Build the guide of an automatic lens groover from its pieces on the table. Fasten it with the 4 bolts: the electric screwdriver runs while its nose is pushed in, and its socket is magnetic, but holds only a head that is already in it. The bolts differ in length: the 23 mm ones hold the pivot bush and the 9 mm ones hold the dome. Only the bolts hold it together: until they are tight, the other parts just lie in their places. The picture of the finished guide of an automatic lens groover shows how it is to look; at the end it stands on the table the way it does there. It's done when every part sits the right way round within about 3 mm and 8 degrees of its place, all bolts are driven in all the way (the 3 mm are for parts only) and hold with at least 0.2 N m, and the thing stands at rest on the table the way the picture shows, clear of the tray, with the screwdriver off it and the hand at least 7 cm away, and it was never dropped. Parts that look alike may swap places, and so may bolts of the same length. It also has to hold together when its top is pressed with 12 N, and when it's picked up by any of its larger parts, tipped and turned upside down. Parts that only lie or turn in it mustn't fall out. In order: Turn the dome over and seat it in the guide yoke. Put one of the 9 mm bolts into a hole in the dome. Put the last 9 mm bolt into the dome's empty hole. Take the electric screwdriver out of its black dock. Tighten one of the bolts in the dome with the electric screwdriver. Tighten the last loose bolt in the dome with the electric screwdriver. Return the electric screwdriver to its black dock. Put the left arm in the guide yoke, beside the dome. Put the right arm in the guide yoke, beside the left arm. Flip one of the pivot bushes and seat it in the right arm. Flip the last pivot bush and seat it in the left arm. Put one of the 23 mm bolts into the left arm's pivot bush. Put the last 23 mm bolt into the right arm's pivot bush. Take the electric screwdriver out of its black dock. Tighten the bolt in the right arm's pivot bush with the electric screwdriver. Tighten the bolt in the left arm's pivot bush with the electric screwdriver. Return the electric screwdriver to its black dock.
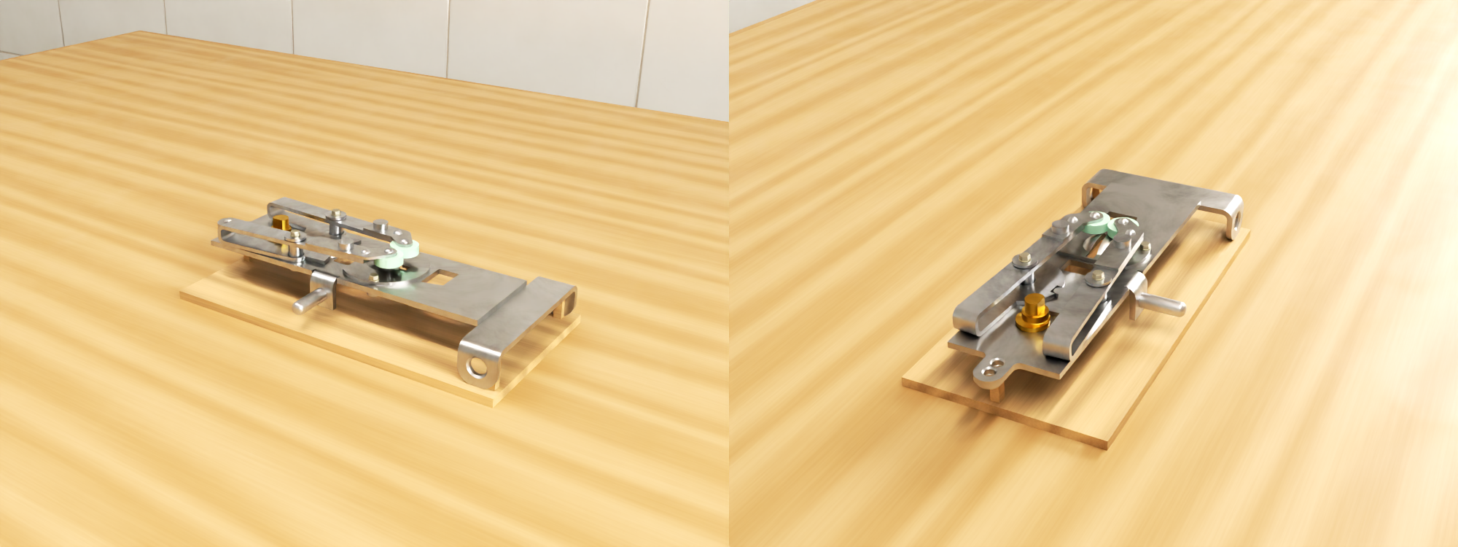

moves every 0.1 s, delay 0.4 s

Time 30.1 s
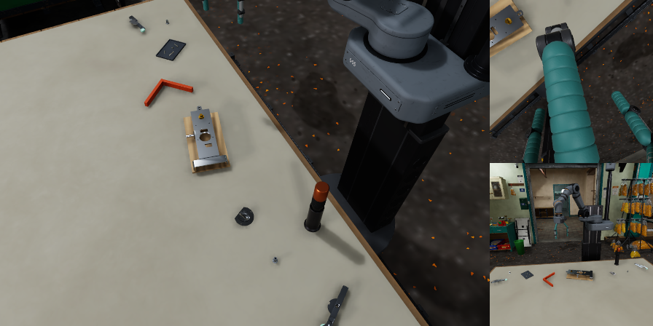C555 R486674516500600500456500590128e530568495

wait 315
R500501500
R500504500
R500510500e500510500
R500516500e501518499
R500521500e502523499
R500525500e501526500
R500529500e500531500
R500532500e501534499
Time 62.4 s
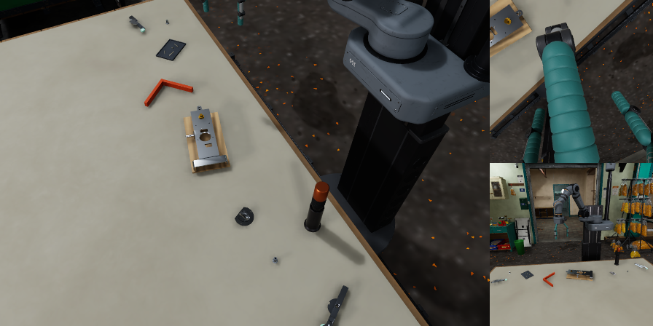C555 R486677516500600500456500590128e529569495

R500534500e502538497
R500534500e503541495
R500533501e504543492
R500532501e504542489
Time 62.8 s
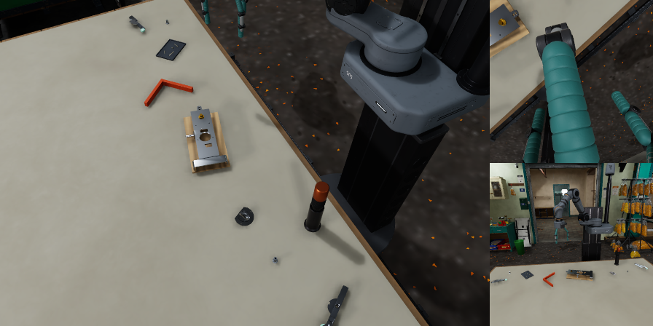C555 R486688516500600500456500590128e529580496

R500529500e504540486
R500524500e504536483
R501519501e503531482
R500514501e503526482
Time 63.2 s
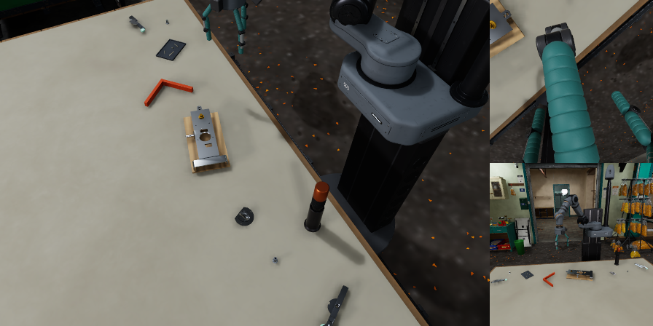C555 R485701516501600501456500590128e529593499

R500507500e503521483
Re503515486
R501500500e503510490
hold
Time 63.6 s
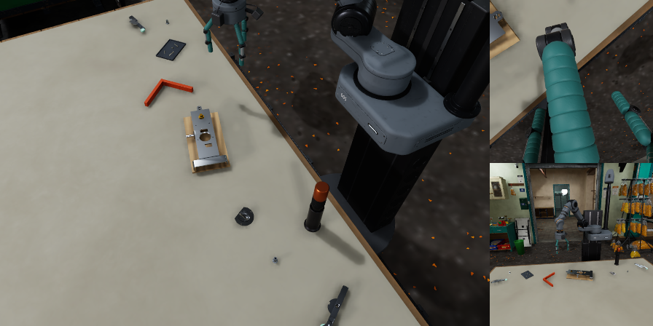C555 R486713516501600501456500590128e529604499

hold
hold
hold
hold
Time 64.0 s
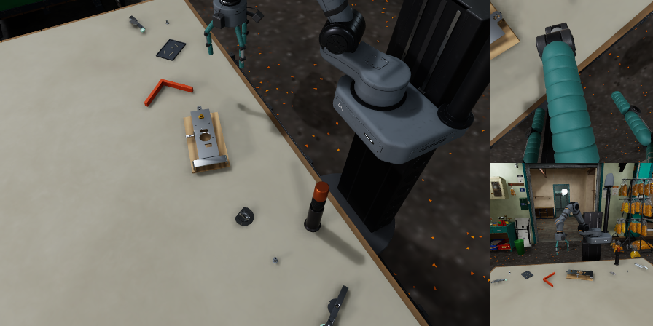C555 R486716516500600500456500590128e530609495

hold
hold
hold
hold
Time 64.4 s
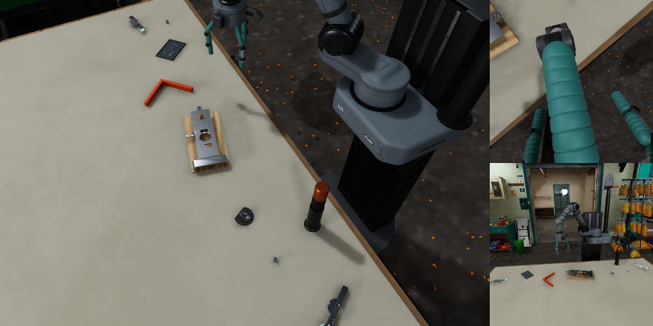C555 R486716516500600500456500590128e530609495

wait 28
R500500499500500500496
R499501495500501500500
R498503489500501500484
R497505479500502500500
R497507470500504500481
R497508464500505500500
R496509462500505500481
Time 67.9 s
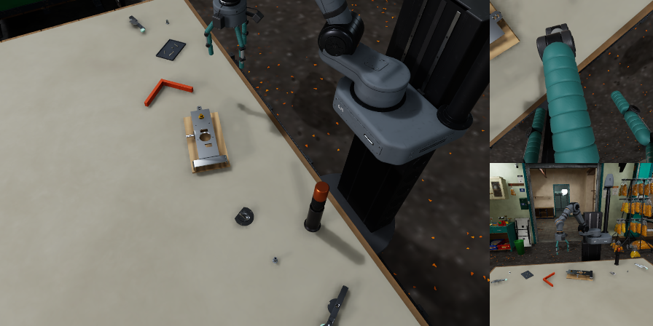C555 R486716515500600500457500590123e530609495

R496509461500505500500
R495509460500505500489
R494509458500505500500
R493509456499505500500
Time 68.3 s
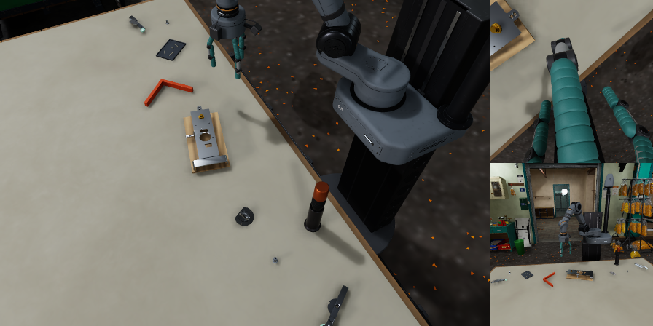C555 R484718505500600500461500592101e528608489

R492509454499505500500
R492510452500506500500
R492511450500506500500
R493510448500506500500
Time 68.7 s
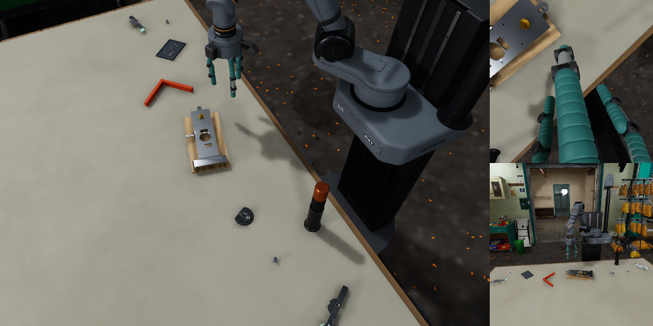C555 R482723486500600500469500595082e524607479

R495510449499506500500
R498510450499505500500
R502510450499505501500
R505510449500506501500
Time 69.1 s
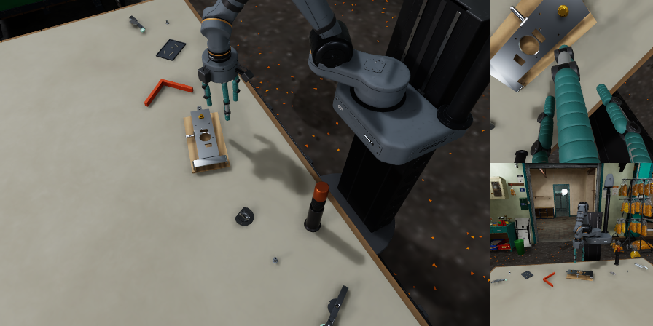C555 R479727465500600500478500597082e517609466

R507510449500506500500
R507510450499505500500
R508511451499505500500
R510511452500506500500
